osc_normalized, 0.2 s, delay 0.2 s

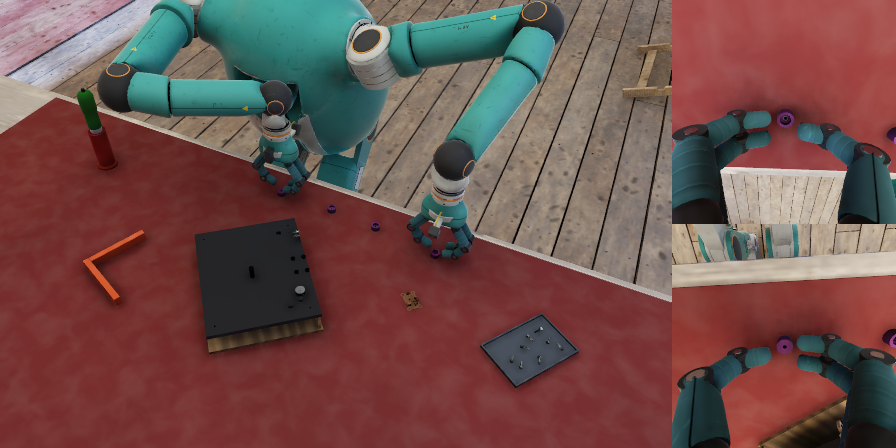R 275 97 21, 0 0 -100, 0 100 0, 25, tips 0 -22 129, 12 21 131, -12 21 131. L 298 479 18, 0 0 -100, 0 -100 0, 25, tips 0 22 129, 12 -21 131, -12 -21 131. Base. Camera 1140 656 918, -64 -31 -70, -44 90 1

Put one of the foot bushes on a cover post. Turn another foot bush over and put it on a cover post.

[0.013, -0.001, -0.038, 0.000, 0.000, 0.000, 0.60, 0.000, 0.000, 0.000, 0.000, 0.000, 0.000, 0.000, 0.000, 0.000, 0.011, -0.006, -0.038, 0.000, 0.000, 0.000, 0.60, 0.000, 0.000, 0.000, 0.000, 0.000, 0.000, 0.000, 0.000, 0.000, 0.000, 0.000, 0.000]
